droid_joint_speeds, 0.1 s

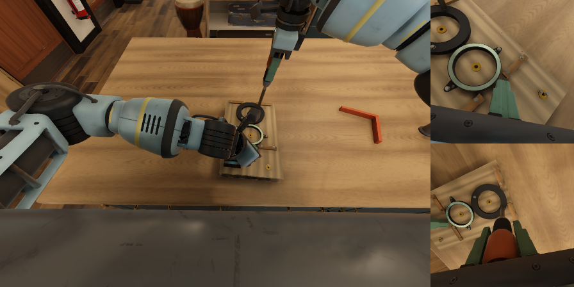R joints 126 25 -83 70 -88 98 -30, 625 -161 189, 1 3 -100, 97 -26 0, 37. L joints 110 14 -99 113 44 -55 -128, 438 -116 49, 33 -56 -76, -86 -51 -1, 0. Torso joints 346. Base. Camera 202 1 471, 51 1 -86, 1 -100 0

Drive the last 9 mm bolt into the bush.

[0.00, 0.00, 0.00, 0.00, 0.00, 0.00, 0.00, 1.00, 0.00, 0.00, 0.00, 0.00, 0.00, 0.00, 0.00, 1.00, 0.000, 0.000, 0.000, 0.00]
